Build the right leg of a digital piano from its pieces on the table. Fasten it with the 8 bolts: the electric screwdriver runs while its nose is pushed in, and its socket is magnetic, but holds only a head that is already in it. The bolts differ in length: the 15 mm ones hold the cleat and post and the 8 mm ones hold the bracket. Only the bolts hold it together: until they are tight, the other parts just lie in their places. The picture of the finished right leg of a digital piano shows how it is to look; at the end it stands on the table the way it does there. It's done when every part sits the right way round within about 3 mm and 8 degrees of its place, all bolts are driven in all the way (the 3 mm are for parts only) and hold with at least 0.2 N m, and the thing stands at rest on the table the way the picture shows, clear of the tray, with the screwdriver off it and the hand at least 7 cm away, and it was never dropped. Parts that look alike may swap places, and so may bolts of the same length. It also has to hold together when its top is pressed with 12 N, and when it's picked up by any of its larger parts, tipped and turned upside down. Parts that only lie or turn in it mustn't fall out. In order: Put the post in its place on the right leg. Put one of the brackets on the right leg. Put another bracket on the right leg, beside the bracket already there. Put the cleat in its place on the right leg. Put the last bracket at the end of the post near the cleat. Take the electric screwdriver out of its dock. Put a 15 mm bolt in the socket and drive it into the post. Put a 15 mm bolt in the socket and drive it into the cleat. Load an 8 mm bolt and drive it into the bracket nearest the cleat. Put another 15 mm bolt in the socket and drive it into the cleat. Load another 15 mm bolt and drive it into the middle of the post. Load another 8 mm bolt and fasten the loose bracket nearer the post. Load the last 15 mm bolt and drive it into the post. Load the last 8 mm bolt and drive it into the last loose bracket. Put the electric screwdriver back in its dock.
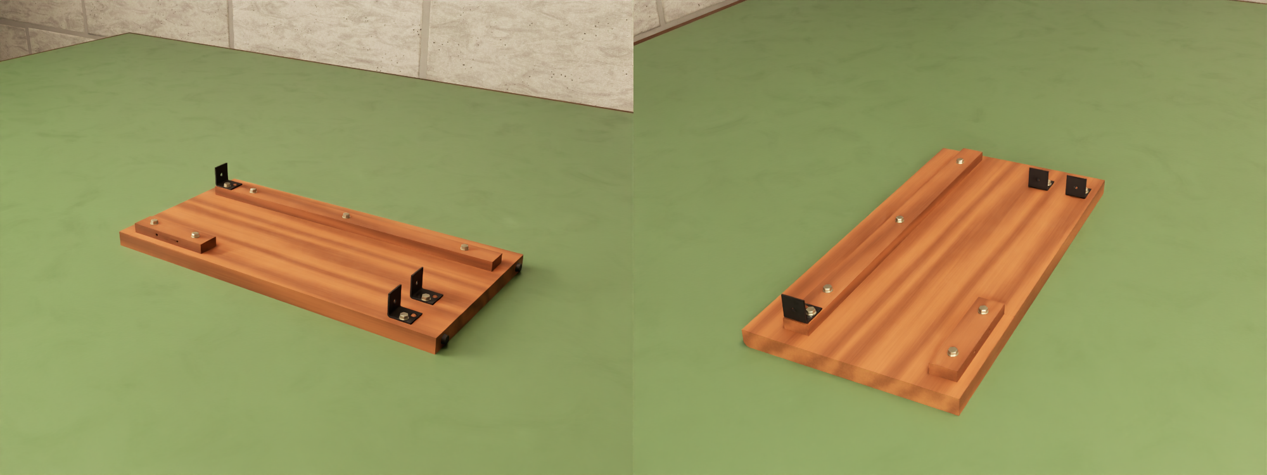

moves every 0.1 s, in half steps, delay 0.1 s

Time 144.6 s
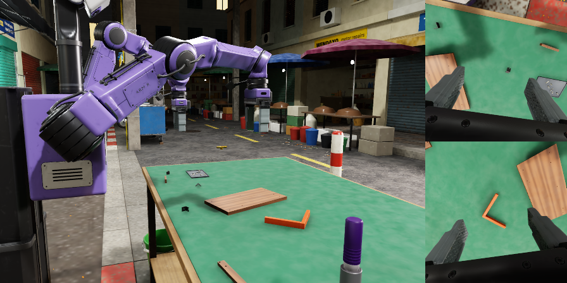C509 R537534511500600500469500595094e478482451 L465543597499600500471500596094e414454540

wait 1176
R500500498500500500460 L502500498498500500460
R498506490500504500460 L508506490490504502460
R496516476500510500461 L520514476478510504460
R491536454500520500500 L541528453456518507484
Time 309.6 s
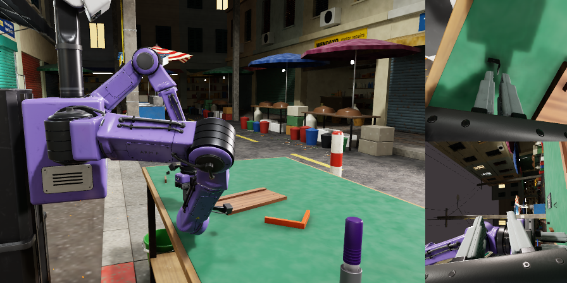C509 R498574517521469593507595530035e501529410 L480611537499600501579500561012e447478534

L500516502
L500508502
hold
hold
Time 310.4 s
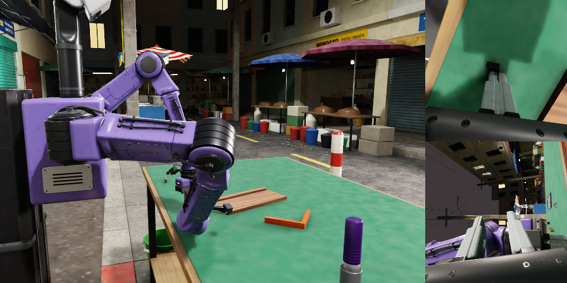C509 R498573517521469593507595530035e501529410 L480613537499600501580500561001e448480535

hold
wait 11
R500498500 L500498500
R500488500 L500492500
R500474500 L500482500
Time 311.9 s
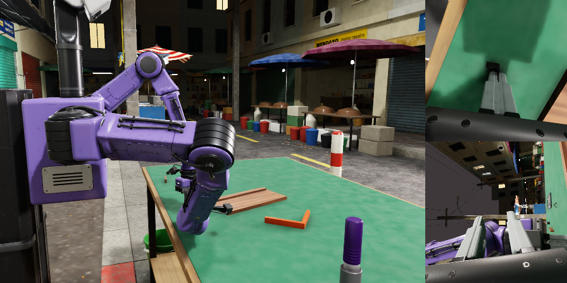C509 R498573517521469593507595530035e501529410 L480612537499600501580500561001e448480535

R500448500 L502464500
R502424500 L502444500
R500406500 L502426500
R500402500 L500420498
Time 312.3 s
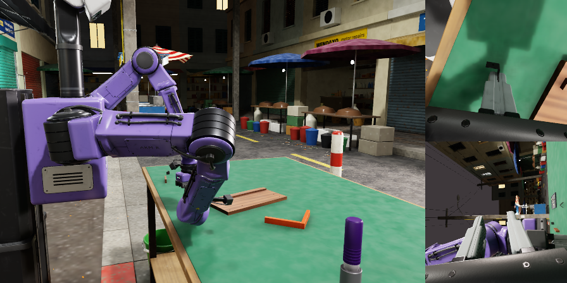C509 R499565517521469593507595530035e501524408 L481606537499600501580500561001e445476535

R498420500 L500430498
R498442500 L500448498
R500470500 L500470500
R500486500
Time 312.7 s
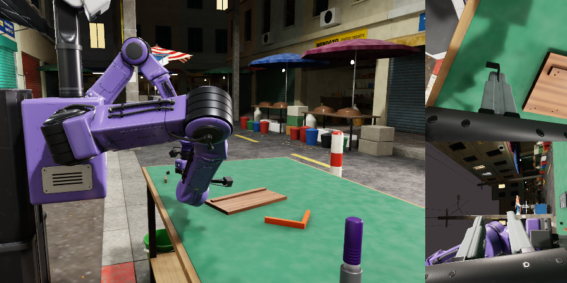C509 R498552517521469593507595530035e499514404 L481595537500600501580500561001e437469534

hold
hold
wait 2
B500500501
R500500504 L498500502 B500500506
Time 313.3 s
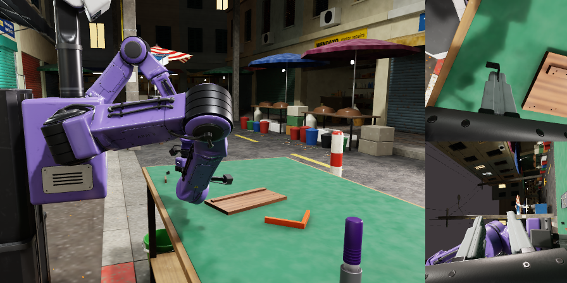C509 R498551517521469593507595530035e499513404 L481594537499600501580500561001e436468534

R496500510500496500500 L492500508500498500500 B500500513
R490500520500494500500 L486500516500494500500 B500500521
R486500526500492500500 L482500522498492500500 B500500528
R484500530500492500500 L480500524498492500500 B500500535
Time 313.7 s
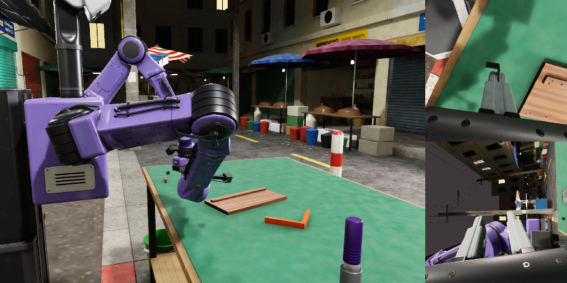C509 R495551525514469594505595530035e503513412 L475594544499600501575500567001e432468538

R484500530500492500500 L478500524500492500500 B500500541
R482500528500492500500 L478500522500492500500 B500500547
R482500524500492500500 L478500520500492500500 B500500553
R482500522500492500500 L478500518500492500500 B500500558
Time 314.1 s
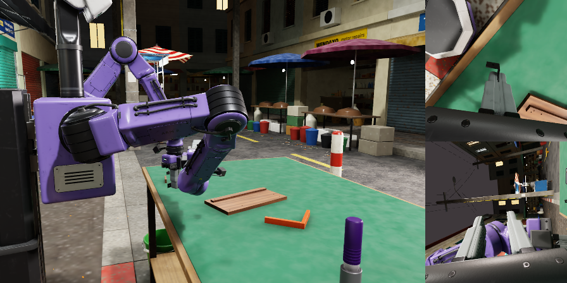C509 R485551539500469595500595531035e507513425 L463594555499600500564500577001e424467543

R482500522 L478500516500494500500 B500500564
R480498522500494500500 L478498514500494500500 B500500569
R480498518500494500500 L478498514500494500500 B500500573
R480500516500494500500 L478500512500494500500 B500500577
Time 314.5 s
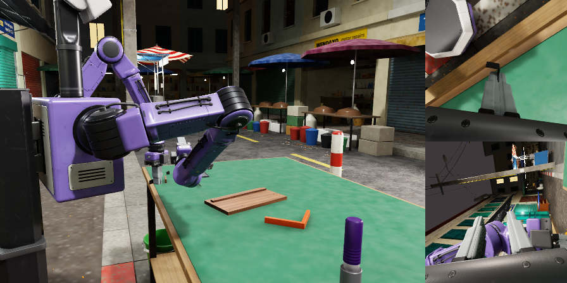C509 R465551561475469592492595530035e513513458 L439594570499600500542501591001e404466549

R482500512500494500500 L480500508502494500500 B500500580
R482500510 L482500506 B500500583
R486500508500496498500 L484500504500496500500 B500500586
R486500506500496498500 L486500502500496500500 B500500588
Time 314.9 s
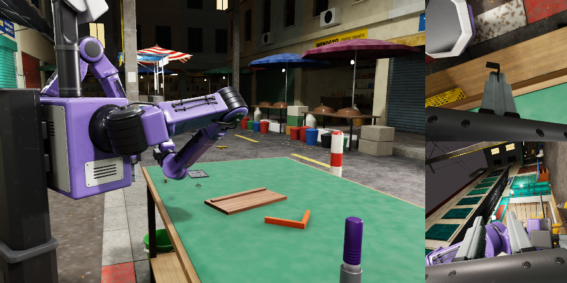C509 R438551576452469582485595527035e511513488 L411594579499600500517500599001e384465550

R488500504 L488500502 B500500589
R490500502500498500500 B500500589
R494500500 L494498500500498500500 B500500590
L496498498 B500500590
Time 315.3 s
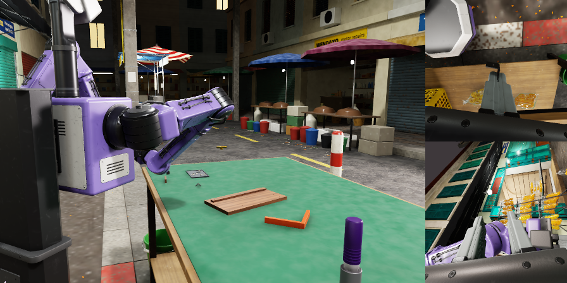C509 R408551584432469566479595522035e502513519 L382594580499600500490500599001e363465545

B500500589
R500498498 L500500498 B500500586
R504498498 L504500500 B500500584
R508498500 L508500502500502500500 B500500582
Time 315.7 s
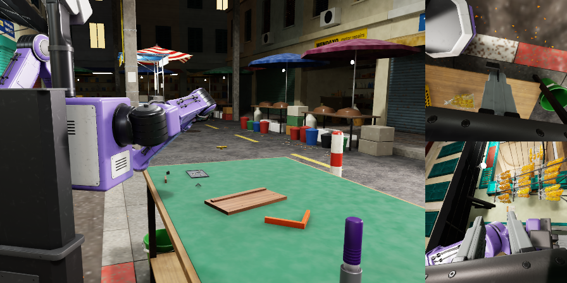C509 R379551584418469547474595516035e486513544 L355594573499600500465500594001e346465535

R510500500500502500500 L510500504 B500500579
R512500502500504500500 L512500504500504500500 B500500574
R516500502 L514500506500504500500 B500500570
R520500506500504500500 L516498508500506500500 B500500565
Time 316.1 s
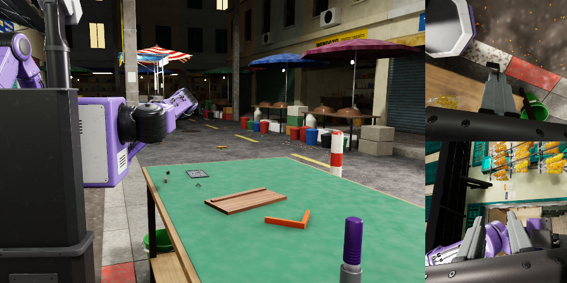C509 R357551579410469530471595510035e470513562 L335594564500600499447500585001e333465524

R522500506500506500500 L518498510 B500500561
R522500508500506500500 L518500512500506500500 B500500555
R522500508500506500500 L518500512500506500500 B500500549
R524500512500506500500 L520500516500508500500 B500500542
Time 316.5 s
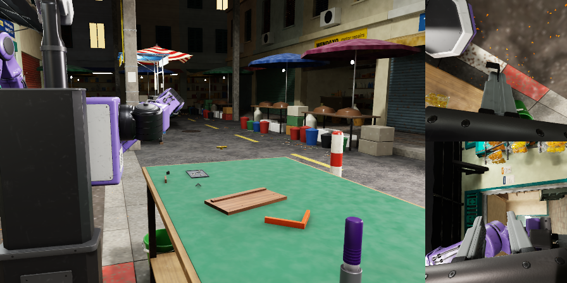C509 R343551574407469518470595507035e457513573 L323594555500600499436500577001e327466514

R526498512500508500500 L522500516500508500500 B500500536
R528498514500508500500 L524500518500508500500 B500500530
R528498514500508500500 L524500518500506500500 B500500523
R528500514500508500500 L524498520500508500500 B500500515
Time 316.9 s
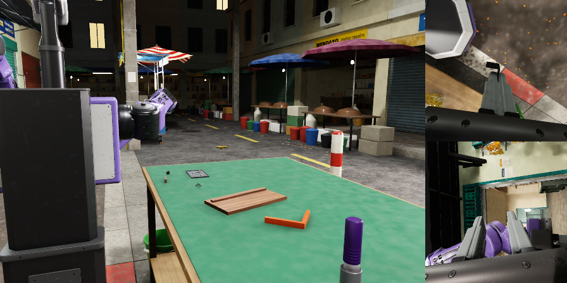C509 R338551571406469513470595505035e451512578 L319594552500600499433500574001e325467510

R530500516500508500500 L524498522500508500500 B500500508
R532500516500508500500e532508498 L524500522500508500500 B504500503
R528500514500508502500 L522500520500508500500 B515500500
R520502512 L516502516 B531500499
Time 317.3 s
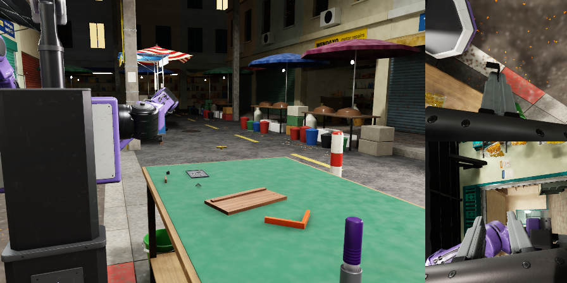C509 R341550574406469516470595507035e454513581 L321594555500600499435500576001e325468513

R510504514 L510504516500504500500 B545500500
R502506514 L502504514 B554500500
B557500500
B554500500
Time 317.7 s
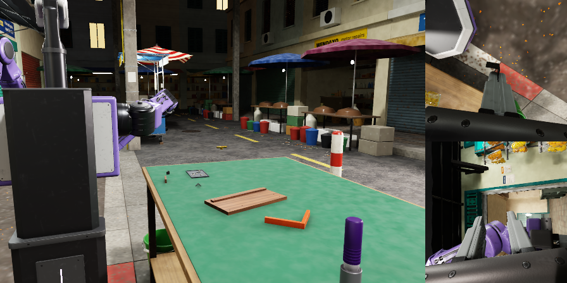C509 R335551596407469517469595506035e449513600 L316595577500600499436500577001e319468532

B545500500
B530500500
B514500500
hold
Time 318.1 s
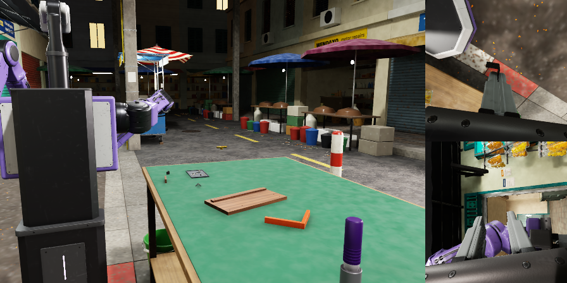C509 R331552609407469517469595506035e444513612 L311595590500600499437501577001e315468544

hold
hold
hold
hold
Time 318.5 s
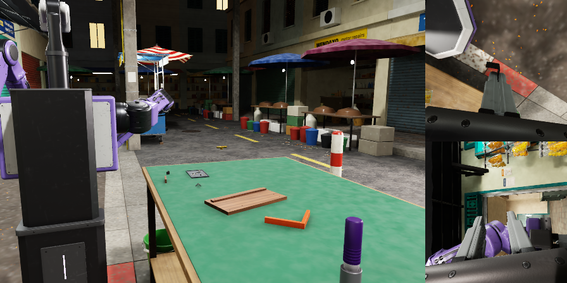C509 R331551608407469517469595506035e444513612 L311594589500600499436500577001e315468545

hold
hold
hold
hold
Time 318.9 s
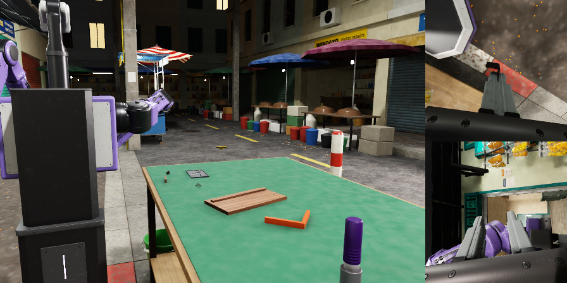C509 R331551608407469517469595507035e444513612 L311594589499600499436500577001e315468545

hold
hold
hold
hold
